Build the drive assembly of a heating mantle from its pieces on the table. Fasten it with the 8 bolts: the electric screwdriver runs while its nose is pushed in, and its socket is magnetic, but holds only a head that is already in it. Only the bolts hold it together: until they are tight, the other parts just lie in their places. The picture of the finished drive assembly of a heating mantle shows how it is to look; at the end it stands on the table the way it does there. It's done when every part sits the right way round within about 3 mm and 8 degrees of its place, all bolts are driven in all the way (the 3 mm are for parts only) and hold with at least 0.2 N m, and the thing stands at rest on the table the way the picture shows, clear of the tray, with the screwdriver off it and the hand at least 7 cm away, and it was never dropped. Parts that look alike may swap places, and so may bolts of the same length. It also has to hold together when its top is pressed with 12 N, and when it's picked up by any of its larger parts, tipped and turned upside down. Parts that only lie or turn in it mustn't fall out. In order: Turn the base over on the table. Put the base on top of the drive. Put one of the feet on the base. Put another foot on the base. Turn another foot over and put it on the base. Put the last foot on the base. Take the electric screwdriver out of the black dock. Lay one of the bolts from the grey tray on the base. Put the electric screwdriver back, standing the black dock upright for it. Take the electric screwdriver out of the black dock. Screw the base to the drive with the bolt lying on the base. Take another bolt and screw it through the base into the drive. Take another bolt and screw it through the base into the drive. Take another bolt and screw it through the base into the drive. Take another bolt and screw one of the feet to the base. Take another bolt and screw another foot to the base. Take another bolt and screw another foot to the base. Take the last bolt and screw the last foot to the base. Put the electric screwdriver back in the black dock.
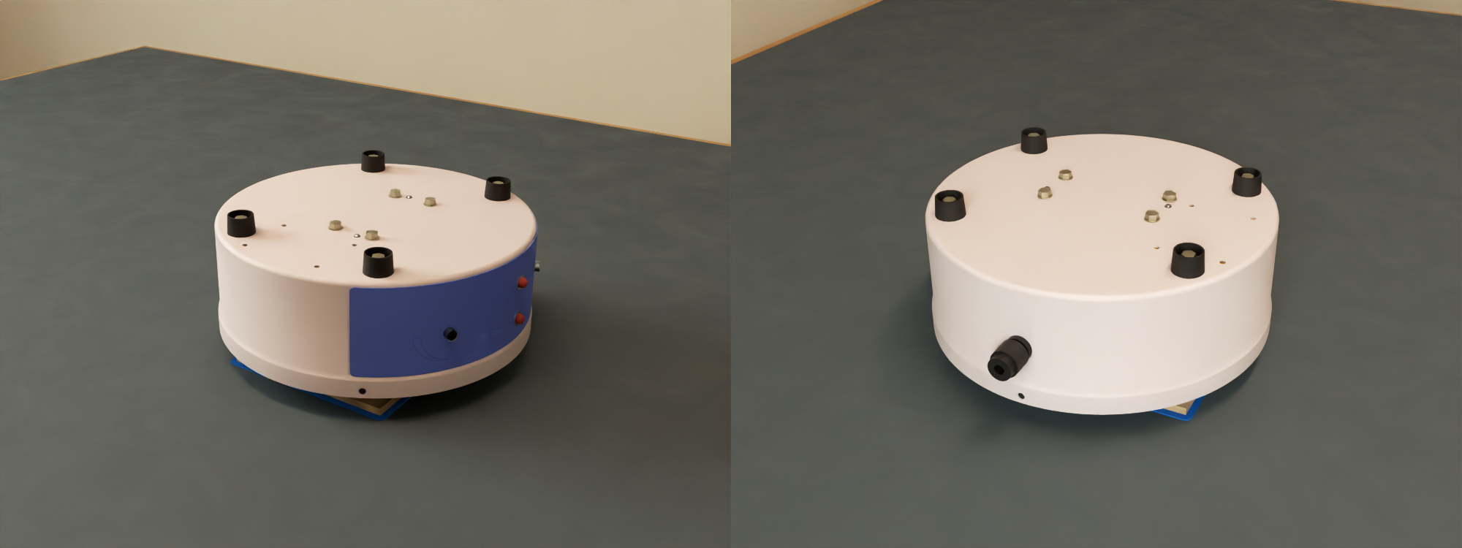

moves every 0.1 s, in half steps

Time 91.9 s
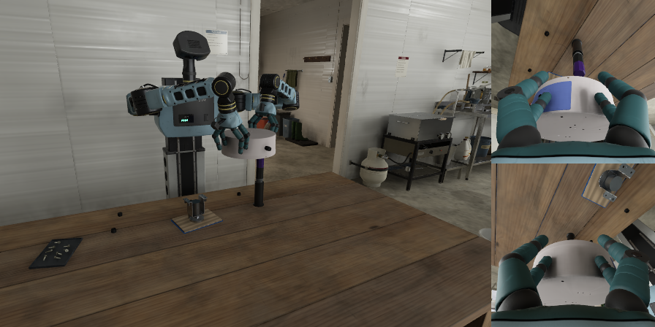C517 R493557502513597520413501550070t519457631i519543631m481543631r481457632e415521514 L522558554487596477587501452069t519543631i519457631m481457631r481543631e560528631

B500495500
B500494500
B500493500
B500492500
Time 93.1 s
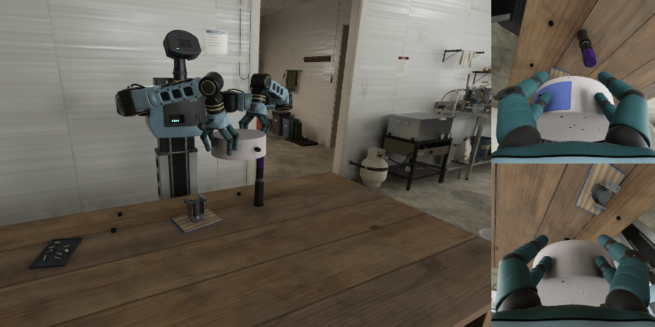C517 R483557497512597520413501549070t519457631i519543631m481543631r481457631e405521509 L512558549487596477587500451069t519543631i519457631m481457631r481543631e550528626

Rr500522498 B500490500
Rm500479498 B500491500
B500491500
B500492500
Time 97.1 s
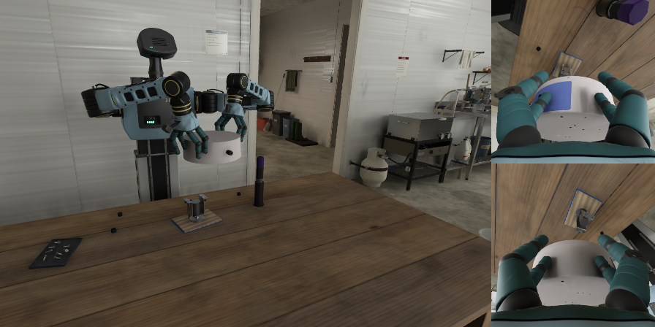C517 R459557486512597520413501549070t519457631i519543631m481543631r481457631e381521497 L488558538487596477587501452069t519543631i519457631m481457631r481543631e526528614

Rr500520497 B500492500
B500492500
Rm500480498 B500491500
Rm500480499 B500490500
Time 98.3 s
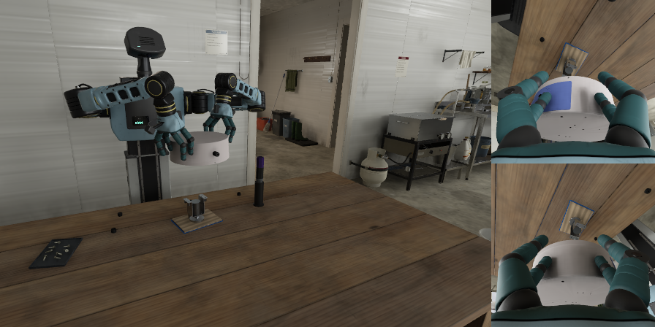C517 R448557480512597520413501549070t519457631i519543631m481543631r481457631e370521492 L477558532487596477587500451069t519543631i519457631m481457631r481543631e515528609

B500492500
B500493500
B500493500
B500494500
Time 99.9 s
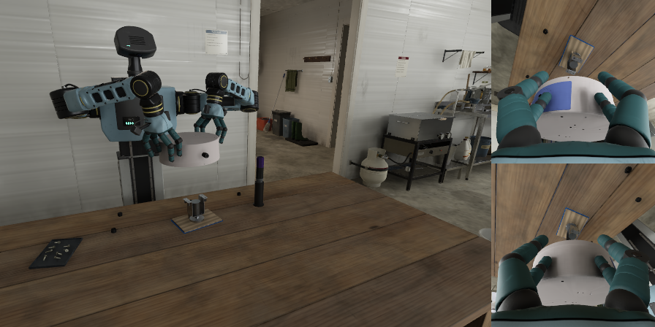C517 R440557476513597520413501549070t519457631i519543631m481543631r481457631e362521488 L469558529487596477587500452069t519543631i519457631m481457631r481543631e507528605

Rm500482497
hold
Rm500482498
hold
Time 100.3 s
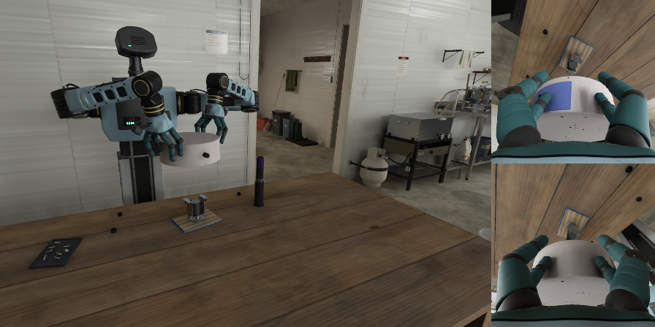C517 R441557477512597520413501549070t519457631i519543631m481543631r481457631e362521488 L469558529487596477587501452069t519543631i519457631m481457631r481543631e508528605

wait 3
Rr500520498
hold
hold
Rm500482499 Lm500518498
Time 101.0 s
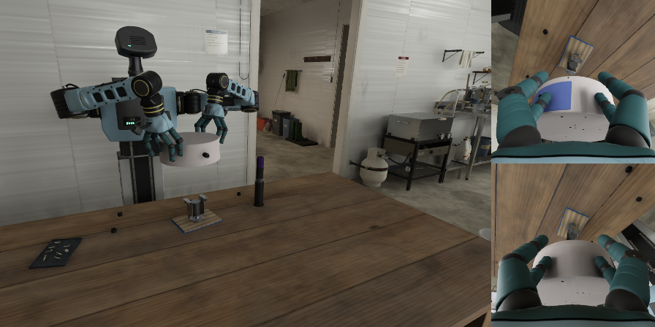C517 R441557476513597520413501549070t519457631i519543631m481543631r481457631e362521488 L469558529487596477587501452069t519543631i519457631m481457631r481543631e508528605

R511500516 L500500498
R524508521 L512506502
R530528524 L517524505
R524550523500496498500 L510546502498498502500
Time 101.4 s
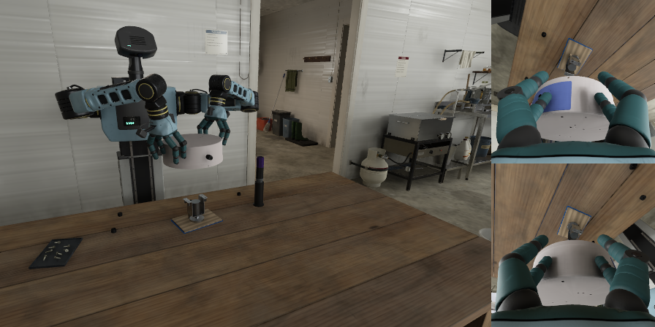C517 R444560478512597520413501549070t519457631i519543631m481543631r481458631e365522490 L472561530487596477588501452069t519543631i519457631m481457631r481543631e507529608

R515566519 L500564498
R505574517 L491574492
R503576517m500482500 L489576492
R505576517 L489576494
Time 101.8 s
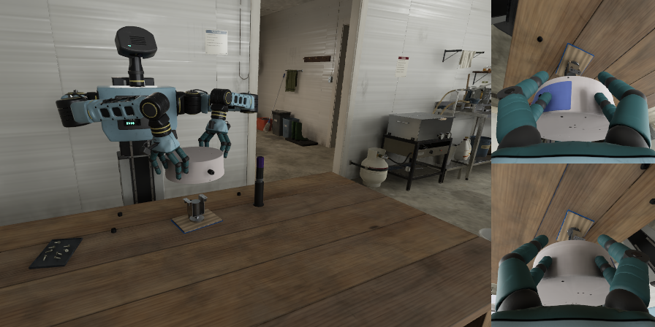C517 R444574478512597520413501549070t519457631i519543631m481543631r481458631e365528489 L473574530487596477588501452069t519543631i519457631m481457631r481543631e507532612

R507576518r500519499 L493576495
R506576520 L495576495
R504572519r500518499 L495572495r500483499
R501566516 L495566495m500517499
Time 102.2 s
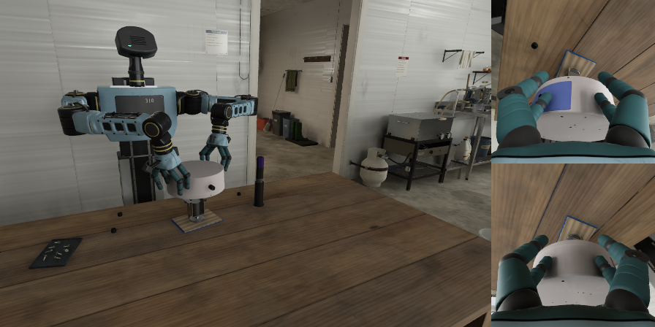C517 R445586478512597520413501549070t519457631i519543631m481543632r481458631e364535489 L473587531487596477588501452069t519543631i519457631m481457631r481543631e506534614

R499554514m500482499 L493552493
R502538513m500482498 L493538493
R504522513r500518498 L493520493
R504510513
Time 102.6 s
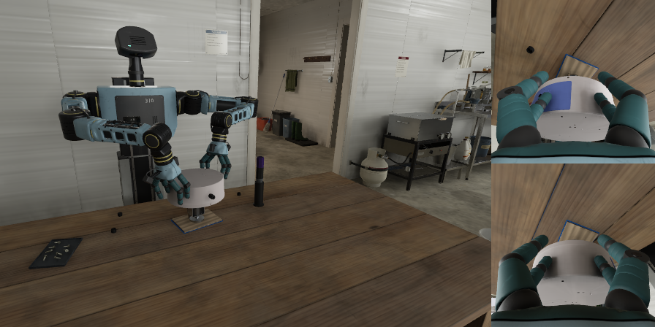C517 R445595478512597520413501549070t519457631i519543631m481542632r481457631e364539489 L473595531487596477588501452069t519543631i519457631m481457631r481542631e506536614

Rm500483498
L493496495
Rr500517498
Lr500484499
hold
hold
Rm500484498r500517499
Lm500516499
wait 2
Lm500516500r500485499
hold
Rm500484499r500516499
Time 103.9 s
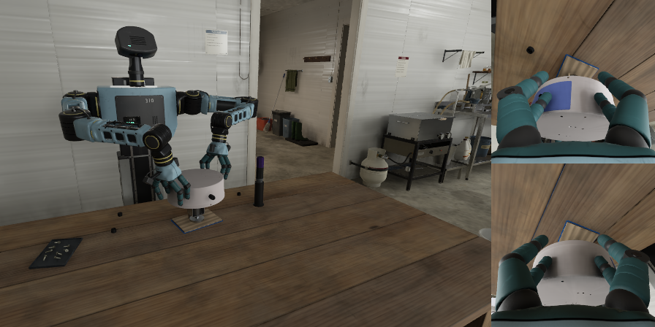C517 R445595478513597520412501548070t519457631i519543631m481542631r481457631e364539489 L473596531486596477588501452069t519543631i519457631m481457632r481542631e506536614

hold
Lm500516499
hold
Rm500485499
hold
hold
Lm500515499r500486499
hold
Lm500515498
hold
Rr500515499
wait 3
Rm500486500
Lr500487499
R501500515 L495502495m500514499
R501512516502500500500 L495516495498500502500
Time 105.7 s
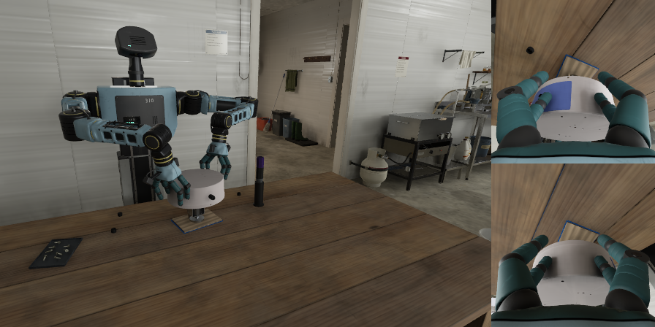C517 R445596478512597520413501549070t519457631i519543631m481543631r481457631e364539489 L473596531487596477588501452069t519543631i519457631m481457631r481543631e506536614

R500528518502500502500 L494532497497502504500
R502540519r500515500 L494546497
R505546517500500500500 L495550495497502504500r500487500
R505548515500500500500r500514500 L496552491
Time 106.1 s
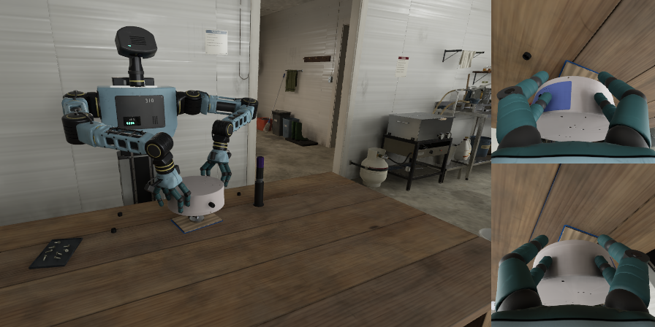C517 R445602479511597520413500549070t519457631i519543631m481543631r481458631e365542490 L473604531485596477587502451069t519543631i519457631m481457631r481542631e506538614

R503548515m500486499 L494548491
R503546515 L494546491
R503542515m500487499r500514499 L493542493m500514500
R503536515 L493532493
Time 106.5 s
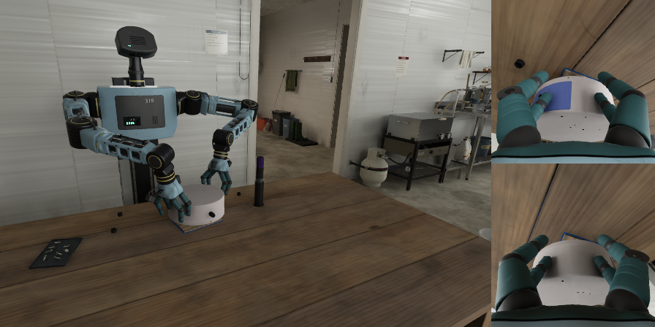C517 R445612479510598519413499550070t519457631i519543631m481542631r481457631e367546492 L473614531484596477587502451069t519543631i519457631m481458631r481543631e506540613

R503526517 L491520494m500513500
L491508494r500488500
hold
hold
Lr500488499
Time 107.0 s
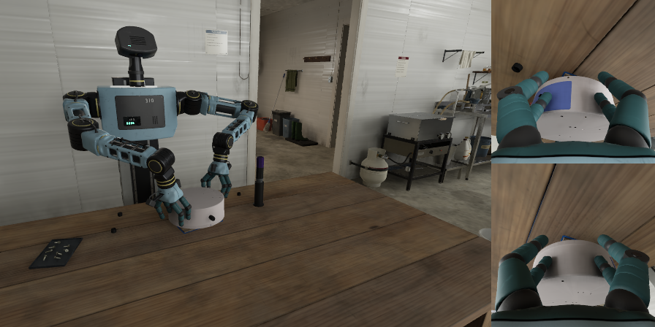C517 R444615479510598519413500549070t519457631i519543631m481542631r481457631e367548493 L473617532485596477587502451069t519543631i519457631m481458631r481543631e506541612

Rr500513499
Rm500488499
hold
hold
Lm500512499
hold
hold
Lr500489500
Rr500512499
hold
hold
Rm500489499
Rr500512499
Lm500511500
Rm500489499
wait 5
Lr500490500
hold
Rr500511500
Rm500489500
Lm500511500
hold
R504498513 L494496491r500490499
R504502513504498499500m500490500 L492498488498500502500
R504506513r500511500 L492502488m500510500
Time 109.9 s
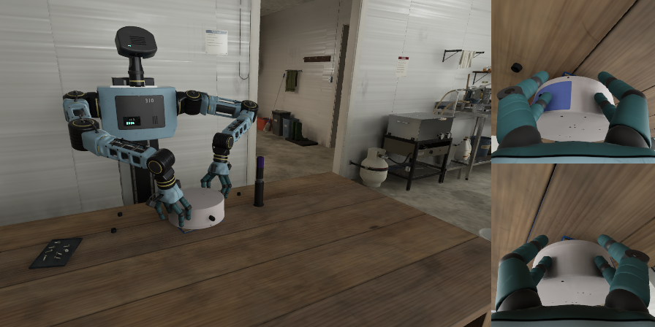C517 R444615479510598520413499549070t519457631i519543631m481542631r481457631e367548493 L473617531484596477587503451069t519543631i519457631m481457631r481543631e506542612

R504506513 L492504488
R504504513 L492504490
L492500490498500500500
Lr500491500
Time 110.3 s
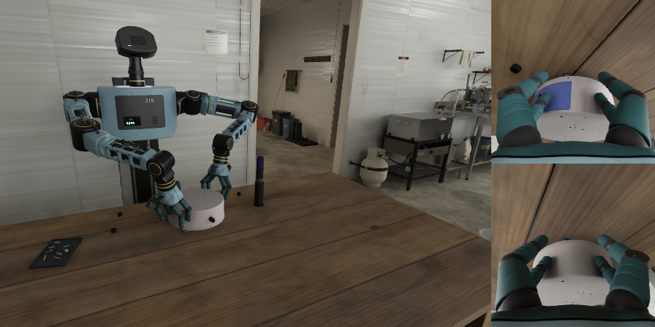C517 R444616479510597520413499549070t519457631i519543631m481543631r481457631e368548494 L473618531484596477587503451069t519543631i519457631m481457631r481543631e506542612

hold
Rm500490500 Lm500510499
Rr500510500
Lr500491501
hold
hold
Lm500510500
hold
Rm500491500
hold
Lm500510501
hold
hold
Lr500492500
Rr500509500
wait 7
Rr500509501
hold
hold
Rr500509500 Lm500510500
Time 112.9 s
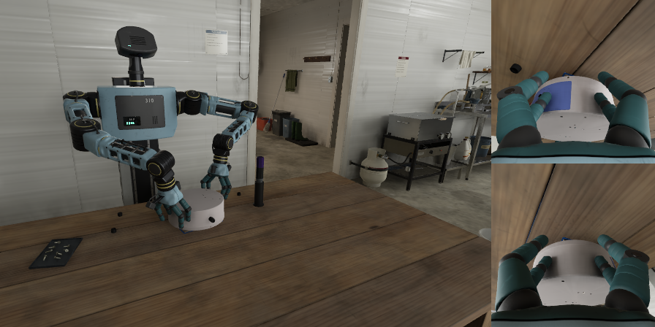C517 R444616479510597520413499549070t519457631i519543631m481543631r481457631e368548494 L473618531484596477587503451069t519543631i519457631m481457631r481543631e506542612

Lr500493500
Rm500492500
hold
hold
hold
Rr500508499
hold
hold
hold
Rr500508500
L494498491
hold
hold
Lm500510499
hold
Lr500493500
hold
hold
Rr500507501 Lm500510500
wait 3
Lm500509501
Rr500507500
hold
hold
R502498511 L495498493
R500498508 L497498495
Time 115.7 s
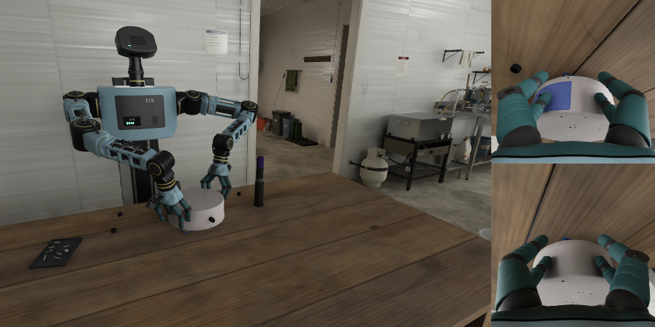C517 R444616479510597520413499549070t519457631i519543631m481543631r481457631e368548494 L473618531484596477587503451069t519543631i519457631m481457631r481543631e506542612

R499498504m500493500 L498498500r500494500
R496498501t500495500i500505500m500498500r500502500 L500498502t500505500i500495500m500504501r500499501
R494496497t500487500i500513500m500508501r500492501 L501498506t500513500i500487500m500494502r500509502
R493496495m500511501r500489500 L504498509m500491501r500512501
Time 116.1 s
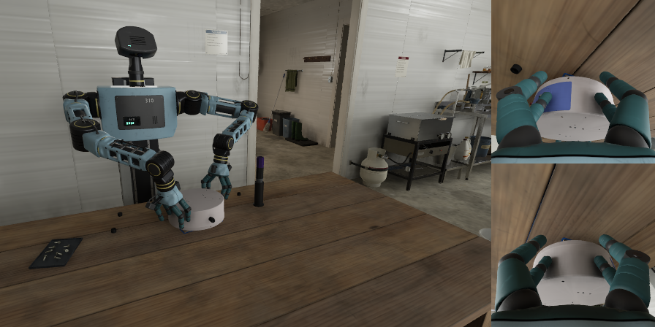C517 R444616479511597521413499549079t519452631i519547631m481543631r481456632e368549494 L473618532484596476587503451079t519548631i519453631m481457632r481544632e506542613

R491494492m500513500r500487500 L504494511m500489500r500512500
R490494490r500492499 L506490511m500491499r500507499
R490486488 L506484511
R490480488 L506478513m500496499
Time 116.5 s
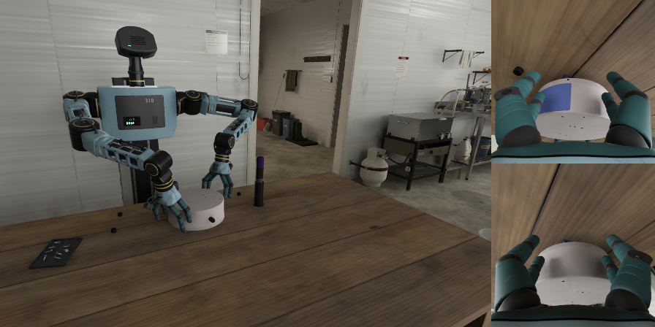C517 R443616477511597521413499549095t519444631i519555631m481555632r481445632e368548493 L475617533484596476587503451094t519556631i519445631m481447632r481555632e506540615

R490472488 L507472516m500498499r500501499
R486470487 L505468517502498500500
R475476491496496499500 L490478518506494499500
R460488498492492498500 L468494518513486498500
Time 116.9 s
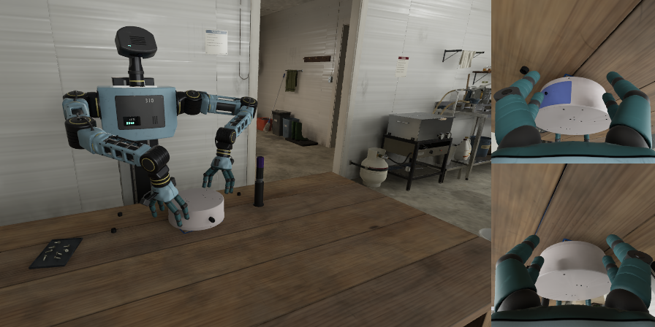C517 R442611475511597521413499549095t519444631i519556631m481556631r481444631e365546491 L476612536484596477588503452095t519556631i519445631m481444631r481556631e505538618

R434500503488486500500 L438508525524476494500e506518456
R409508507483480503500 L414516532532466492500t500496500i500505500m500504500r500495500
R392512512479476504500 L399520537537460489500t500488500i500512500m500512500r500488500
R383514514479474504500t500505500i500495500m500496500r500504500 L392524540537458487500i500512500r500488500
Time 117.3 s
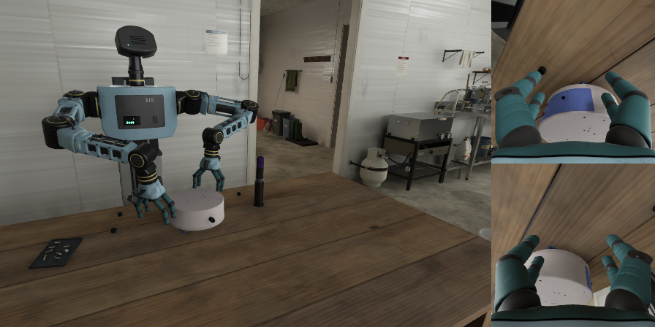C517 R427612475508599511408504539095t519444631i519556631m481556631r481444631e349544485 L463614542491599491595506470086t519551631i519449631m481448631r481552631e506542609

R381514514478472506500t500511500i500489500m500489500r500511500 L399528537536460485500t500489500i500512500m500511500r500488500e489558390
R380514511478470506500t500512500i500488500r500512500 L412536534532464484500t500489500i500512500m500511500r500488500
R380516511478470508500t500512500i500488500m500489500r500511500 L440538525521476488500t500488500i500512500m500511500r500488500
R383518514480472510500t500512500i500488500m500489500r500511500 L468536516t500488500i500512500m500511500r500488500
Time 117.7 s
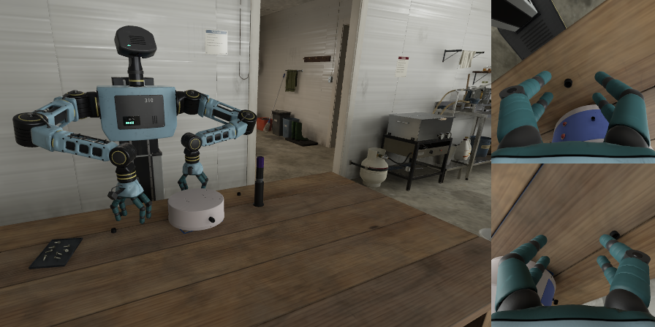C517 R406615477505600498402506521072t519457631i519544631m481546632r481455631e329542482 L447620548500600510600501493057t519537631i519463631m481461631r481538631e503552592

R393524514482474511500t500512500i500488500m500489500r500512500 L488524510t500489500i500512500m500512500r500488500
R408530513482476509500t500512500i500488500m500489500r500512500 L497512506t500495500i500505500m500511500r500495500
R435538508488484508500t500511500i500488500m500489500r500512500 L500502502500500502500t500495500i500505500m500505500r500495500
R460538506t500505500i500495500m500489500r500510500 L500500500t500498499i500503499m500502499
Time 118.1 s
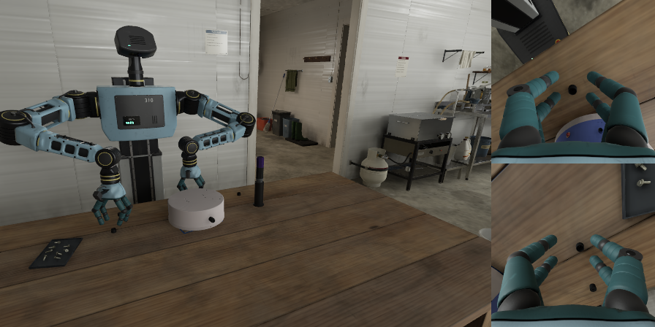C517 R389620479502599487400503507044t519471631i519531631m481533632r481468631e316542484 L446623549500599511600500494039t519527631i519472631m481473631r481529631e503554591

R483528505t500504500i500495500m500494500r500505500 Lt500492498i500511497m500509497r500489497
R493514503t500501500i500498500m500498500 Lt500488497i500518495m500517495r500482495
Rt500505499i500492498m500494498r500506498 Lt500489497i500517495m500517495r500483495
Rt500501500i500498500m500497500r500502500 Lt500505502i500494502m500495502r500505502
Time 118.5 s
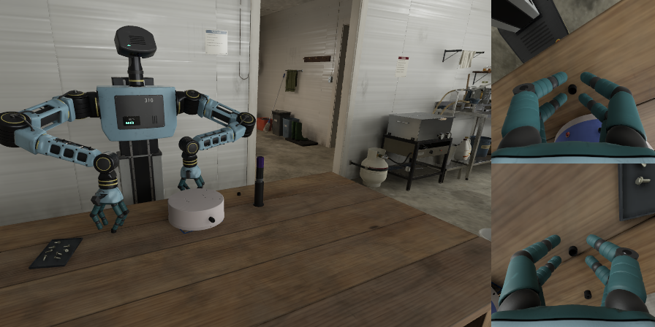C517 R387624479500599487400501506035t519475631i519526631m481527631r481474631e316543484 L446624549500599511600501494013t519516629i519487628m481486628r481514628e503554591

Rm500498500
Rt500498500 Lt500509502
hold
hold
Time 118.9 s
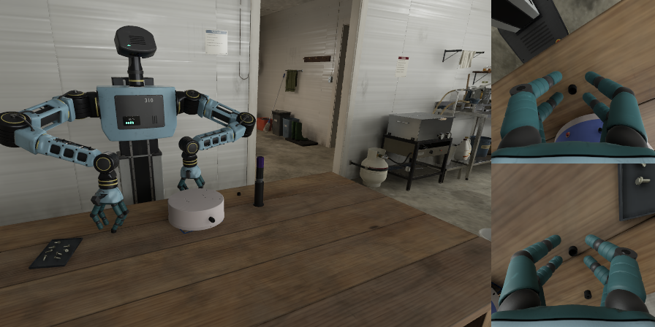C517 R387624479500599487400501506034t519475631i519525631m481525631r481475631e316543484 L446624549500599511600501494033t519525631i519475631m481475631r481524631e503554591

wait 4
R500500502t500504500i500496500m500497500r500504500
R498512498t500502500i500495499m500495499r500505499
R499526496t500504499i500492498m500492498r500508498
R499532496t500505499i500491498m500491498r500509498
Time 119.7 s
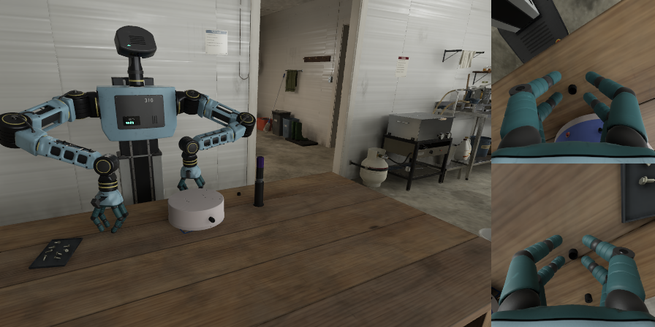C517 R387626478500599487400501506025t519478630i519520630m481519630r481480630e316544484 L446623549500599511600501494033t519525631i519475631m481475631r481525631e503554591

R498528500m500492498
R498518500498500498500t500504500i500494499m500494499r500506499
Rt500499501i500504501m500504501r500496501
Rm500506502r500494502
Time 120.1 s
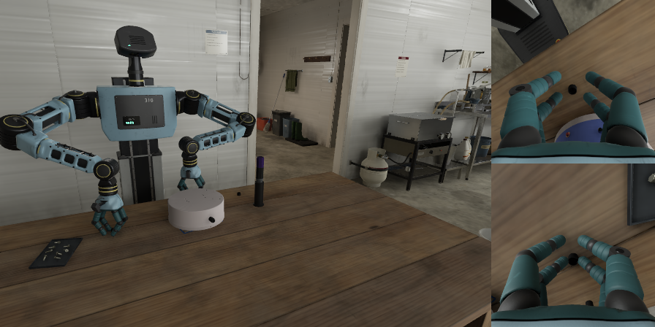C517 R387629478501599487400502506018t519481630i519516630m481516630r481484630e317546485 L446623549500599511600501494033t519525631i519475631m481475631r481525631e503554591

R500500502i500506502m500507502r500493502
Rm500503501r500497501
Rm500502501
Rr500499500
R498500502
Rr500501500
Rt500504500i500495500m500496500r500505500
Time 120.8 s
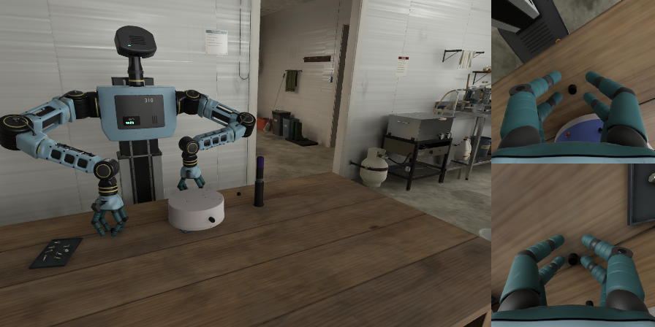C517 R387629478501599486400502506024t519480631i519520631m481520631r481480631e317546485 L446624549500599511600501494033t519525631i519475631m481475631r481525631e503554591

Rm500495500
Rt500505500i500494500m500495500r500505500
Rt500505500i500494500m500494500r500505500
Rt500505500i500494500m500494500r500505500
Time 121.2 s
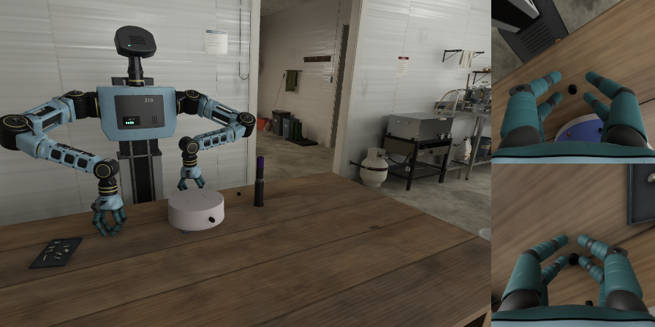C517 R387629478501599487400502506011t519486631i519513631m481516632r481485631e317546485 L446623549500599511600501494033t519525631i519475631m481475631r481525631e503554591

Rt500505500i500494500m500494500r500501500
Rt500505500i500494499m500499499
Rt500505500i500494500
R502500500t500505500i500495500
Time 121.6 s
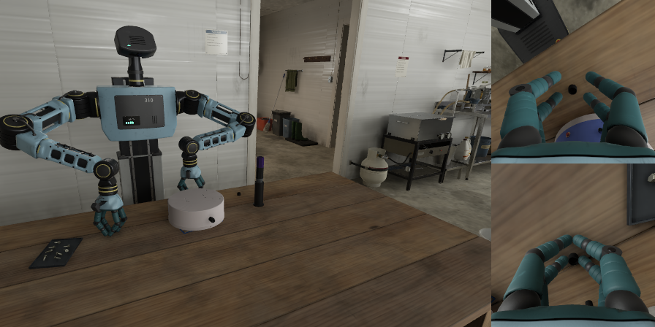C517 R387629478501599487400502506000t519492631i519507631m481516631r481485632e317546485 L446624549500599511600501494033t519525631i519475631m481475631r481525631e503554591

Rt500501500i500499500m500497499r500503499
R500498502t500503498i500495497m500491497r500508497
Rt500504498i500493496m500489497r500510497
Rt500504498
Rr500509497
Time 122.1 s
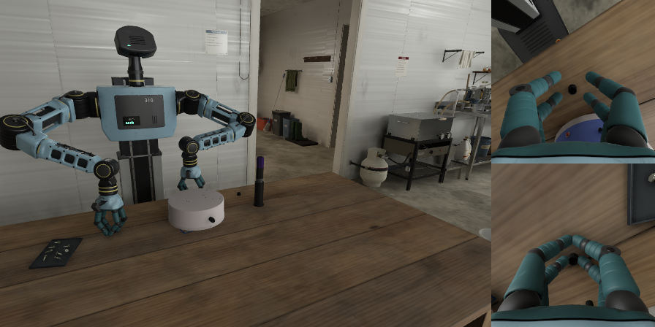C517 R387629478501599486400502506000t519493631i519506630m481514631r481486631e317546485 L446623549500599511600501494033t519525631i519475631m481475631r481525631e503554591

hold
hold
Re481562523
hold
hold
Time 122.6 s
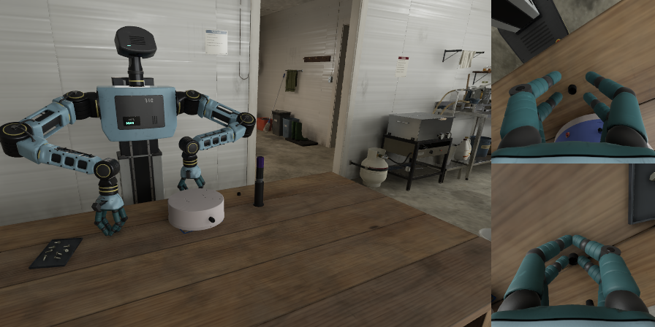C517 R387629478501599487400502506000t519493631i519506630m481514631r481486631e315552487 L446623549500599511600501494033t519525631i519475631m481475631r481525631e503554591

hold
hold
hold
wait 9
R500494500500498500500
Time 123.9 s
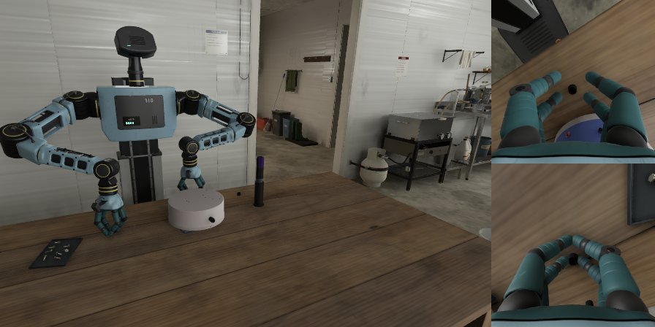C517 R387629478501599486400502506000t519493631i519506630m481514631r481486631e314553488 L446624549500599511600501494033t519525631i519475631m481475631r481525631e503554591

R504478501500496500500
R518458501500490500500
R546444505502478500500
R574436506502466502500
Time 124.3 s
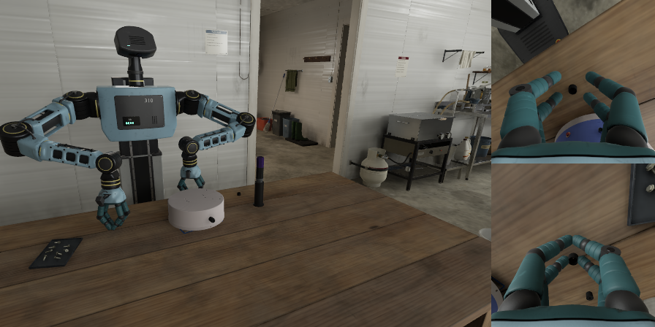C517 R392622478502599487400502497000t519493631i519506630m481514631r481486631e316551486 L446623549500599511600501494033t519525631i519475631m481475631r481525631e503554591

R593432506504458503500
R598430507504452501500
R598430507502452500500
R596436509502450500500
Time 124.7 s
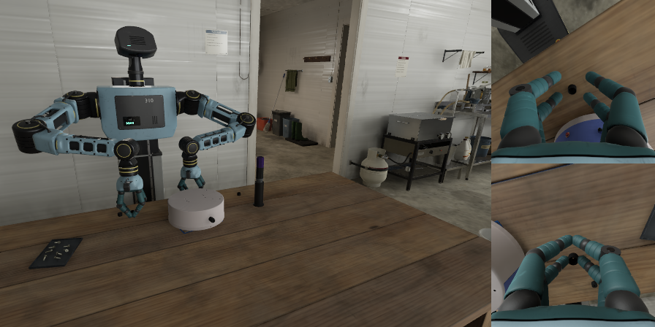C517 R407612479504599490404501473000t519493631i519506630m481514631r481486631e330548483 L446624549500599511600501494033t519525631i519475631m481475631r481525631e503554591

R598446509502446498500
R598456511502438498500
R596466511500426498500
R596470509501418496500
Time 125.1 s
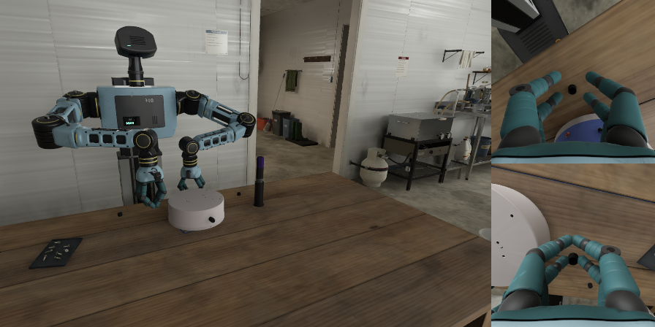C517 R426603480507600494425501434000t519493631i519506630m481514631r481486631e346544484 L446624549500599511600501494033t519525631i519475631m481475631r481525631e503554591

R594476510499414496500
R595480512499412494500
R595486514497412493500
R591494514497420493500
